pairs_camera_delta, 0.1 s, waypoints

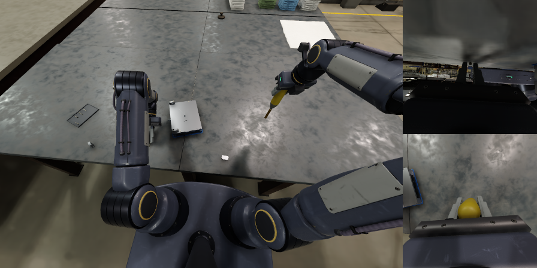R 315 -168 597, -3 14 99, 100 -4 3, 34. L -267 33 766, -1 100 2, 100 1 -1, 13. Base. Camera 691, 0 -51 -86

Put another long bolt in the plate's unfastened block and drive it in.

R: position x=+0 y=-1 z=-1 rotation rx=-0.2 ry=+0.2 rz=+0.0 grip=-34 | L: position x=+0 y=+0 z=+1 | base forward=+0 left=+0 turn_left=+0.0
